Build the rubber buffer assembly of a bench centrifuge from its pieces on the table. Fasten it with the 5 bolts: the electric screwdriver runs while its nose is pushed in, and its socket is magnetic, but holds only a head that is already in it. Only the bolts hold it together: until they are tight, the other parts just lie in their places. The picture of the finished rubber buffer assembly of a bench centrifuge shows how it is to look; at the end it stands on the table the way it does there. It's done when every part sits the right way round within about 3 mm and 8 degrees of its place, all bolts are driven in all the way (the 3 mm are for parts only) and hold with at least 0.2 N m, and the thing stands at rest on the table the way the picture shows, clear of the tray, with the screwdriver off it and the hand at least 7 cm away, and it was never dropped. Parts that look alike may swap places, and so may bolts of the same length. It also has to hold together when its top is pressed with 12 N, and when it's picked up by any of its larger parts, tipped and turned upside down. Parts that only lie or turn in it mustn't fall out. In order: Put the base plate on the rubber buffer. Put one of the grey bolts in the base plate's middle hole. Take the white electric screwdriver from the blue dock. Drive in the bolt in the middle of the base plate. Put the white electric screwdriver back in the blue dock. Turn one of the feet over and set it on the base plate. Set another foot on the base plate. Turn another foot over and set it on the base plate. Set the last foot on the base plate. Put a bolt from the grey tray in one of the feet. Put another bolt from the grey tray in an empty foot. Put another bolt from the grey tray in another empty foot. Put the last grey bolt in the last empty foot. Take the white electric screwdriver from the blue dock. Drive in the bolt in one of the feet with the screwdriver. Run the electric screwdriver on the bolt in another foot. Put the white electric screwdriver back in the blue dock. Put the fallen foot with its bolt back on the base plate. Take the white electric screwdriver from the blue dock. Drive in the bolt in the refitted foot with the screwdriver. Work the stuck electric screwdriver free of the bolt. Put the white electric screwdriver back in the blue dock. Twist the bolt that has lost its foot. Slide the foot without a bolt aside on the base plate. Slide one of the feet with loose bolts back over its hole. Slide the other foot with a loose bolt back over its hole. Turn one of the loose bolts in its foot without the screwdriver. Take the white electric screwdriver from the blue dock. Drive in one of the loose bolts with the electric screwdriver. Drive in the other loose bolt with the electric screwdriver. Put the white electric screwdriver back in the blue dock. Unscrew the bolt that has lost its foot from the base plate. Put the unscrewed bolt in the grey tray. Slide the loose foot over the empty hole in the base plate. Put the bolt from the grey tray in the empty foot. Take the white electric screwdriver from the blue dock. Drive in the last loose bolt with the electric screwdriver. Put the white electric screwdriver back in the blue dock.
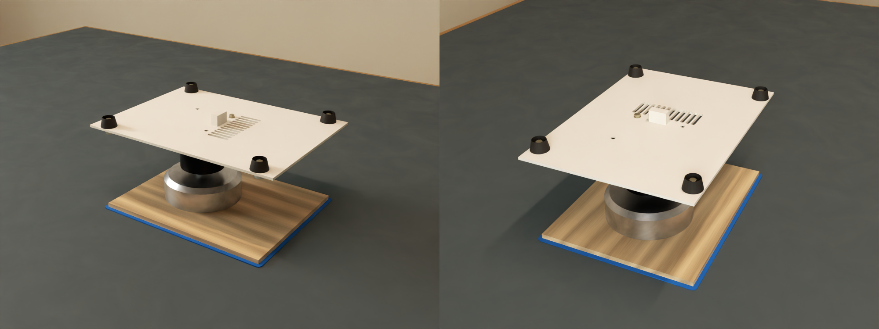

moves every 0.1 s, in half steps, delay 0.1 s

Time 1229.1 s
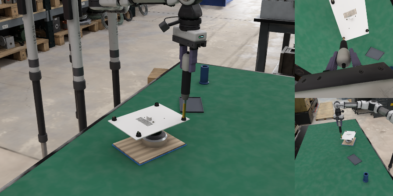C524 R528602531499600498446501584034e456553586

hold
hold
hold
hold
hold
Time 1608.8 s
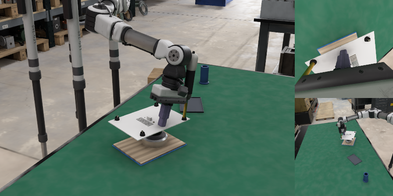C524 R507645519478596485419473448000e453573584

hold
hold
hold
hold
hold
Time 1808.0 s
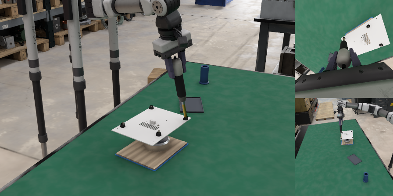C524 R520604524520596518419527448034e453561584

R501500498500500497500
hold
hold
hold
hold
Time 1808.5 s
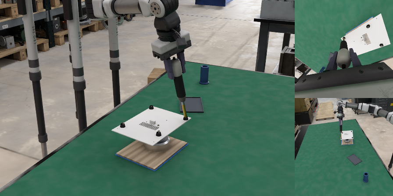C524 R520604524520596519419527447034e454561584

hold
R501500498
R498502496499500494500
R495504494502500491500
R493506492503502490500
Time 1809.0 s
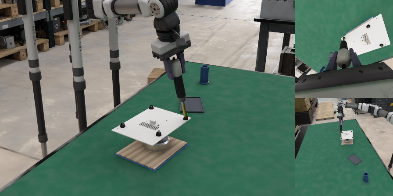C524 R519604524521596520420528447034e454562584

R495506494502502491500
R496504495503502492500
hold
hold
hold
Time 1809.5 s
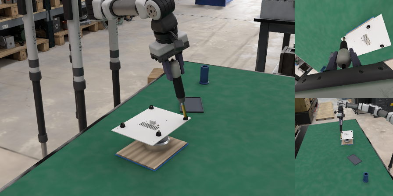C524 R519604523523595520420530448034e454562584

R498504499
hold
hold
hold
hold
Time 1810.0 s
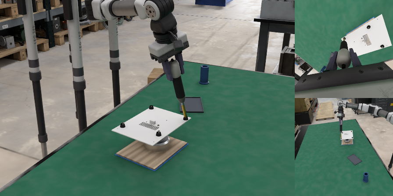C524 R519604523523595520420530448034e454562584

hold
hold
hold
hold
hold
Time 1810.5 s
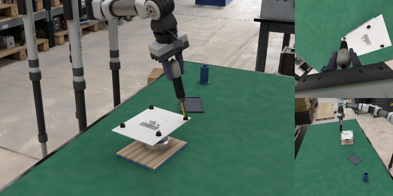C524 R519604523523595520420530448034e454562584

hold
hold
hold
hold
hold
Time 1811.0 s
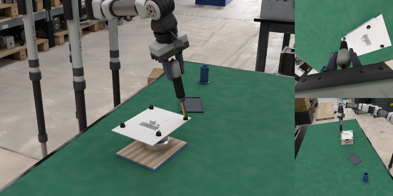C524 R519604523523595520420530448034e454562584

hold
hold
hold
hold
hold
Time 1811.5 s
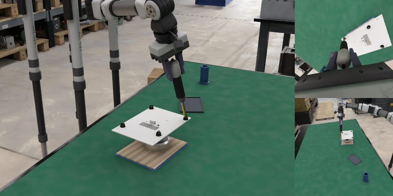C524 R519604523523595520420531448034e454562584

hold
hold
hold
hold
hold
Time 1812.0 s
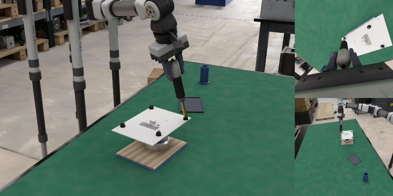C524 R519604523523595520420530448034e454562584

hold
hold
hold
hold
hold
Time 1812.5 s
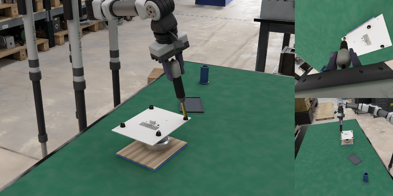C524 R519604523523595520420530448034e454562584

hold
hold
hold
hold
hold
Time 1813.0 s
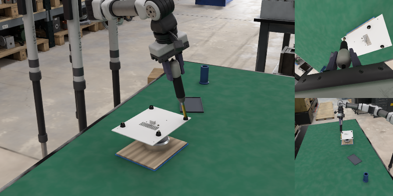C524 R519604523523595520420530448034e454562584

hold
hold
hold
hold
hold
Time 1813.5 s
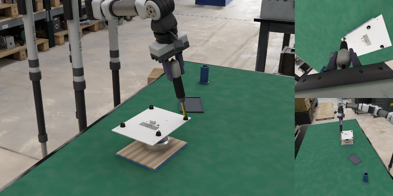C524 R519604523523595519420530448034e454562584

hold
hold
hold
hold
hold
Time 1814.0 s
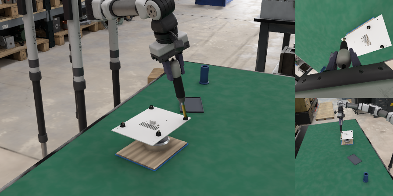C524 R519604523523595519420530448034e454562584

R497506498505500494500
R497508498
R494510498505500494500
R494512501
R496514499504502495500
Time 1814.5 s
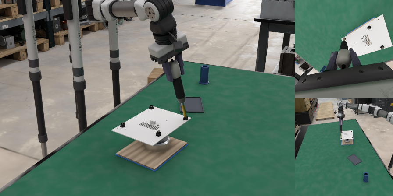C524 R519605523524595520421531447034e454563584

R496514499506502495500
hold
hold
hold
hold
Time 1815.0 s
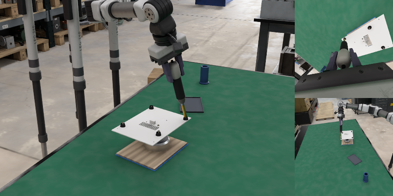C524 R519605523525595521421532448034e454563584

hold
hold
hold
hold
hold
